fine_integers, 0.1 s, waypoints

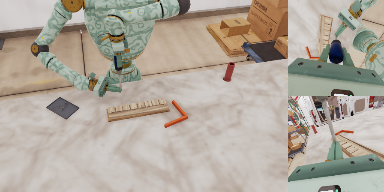R 400 -76 846, 42 91 -6, 91 -42 -1, 1. L 405 -68 1024, 0 0 -100, -100 -1 0, 37. Base. Camera 1365 -165 1711, -71 16 -69, 22 98 0
40037,-7591,84602,-15709,-10004,-14781,124,40457,-6761,102364,22288,-22128,-6,3706,0,0,0

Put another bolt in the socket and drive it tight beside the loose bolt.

40112,-7594,84516,-15697,-10031,-14798,5577,40505,-6680,102785,22243,-22113,2,2698,1,21,2
